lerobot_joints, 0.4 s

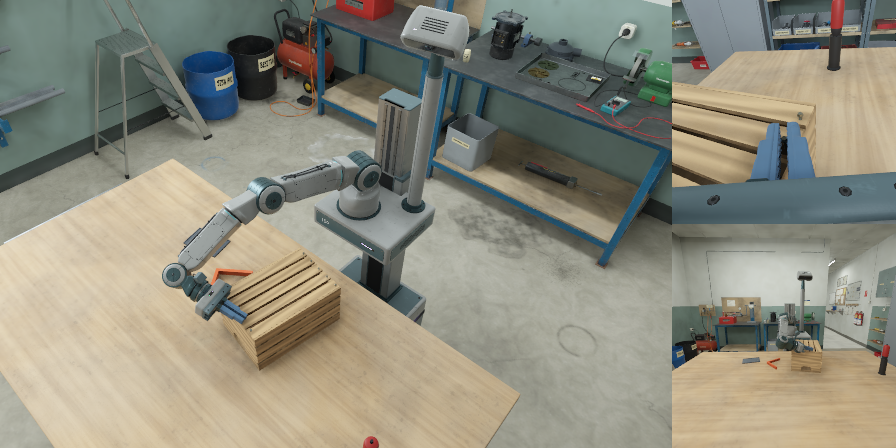R joints 14 75 14 42 51 99 61, 702 88 177, -25 92 -30, 97 25 -3, 6. Torso joints 507. Base. Camera 1187 840 1351, -56 -47 -68, -66 75 2
{"j1.pos": 14.4, "j2.pos": 74.6, "j3.pos": 13.7, "j4.pos": 42.2, "j5.pos": 51.2, "j6.pos": 98.7, "j7.pos": 61.3, "grip.pos": 5, "t1.pos": 507.0, "forward.pos": 0.0, "left.pos": 0.0, "turn_left.pos": 0.0}

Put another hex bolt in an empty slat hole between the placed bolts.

{"j1.pos": 14.3, "j2.pos": 74.9, "j3.pos": 13.7, "j4.pos": 42.0, "j5.pos": 51.2, "j6.pos": 98.7, "j7.pos": 61.2, "grip.pos": 19, "t1.pos": 507.0, "forward.pos": 0.0, "left.pos": 0.0, "turn_left.pos": 0.0}
